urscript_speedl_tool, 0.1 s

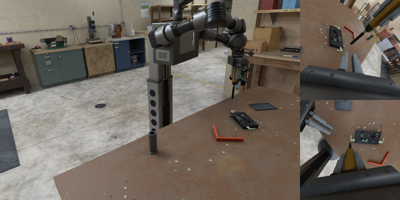R 507 371 1192, 1 100 1, 36 0 -93, 28. L 564 479 1293, -45 37 -81, -85 -46 26, 12. Base. Camera 624, -2 39 92, 100 5 0

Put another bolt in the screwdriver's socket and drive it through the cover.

speedl(in_tool([-0.054, 0.079, 0.122, 0.00, 0.00, 0.00]), a=5) # right
rq_move(255) # right
speedl(in_tool([0.012, -0.060, 0.005, 0.30, -0.23, -1.37]), a=5) # left
rq_move(227) # left
set_base([0.000, 0.000, 0.00])
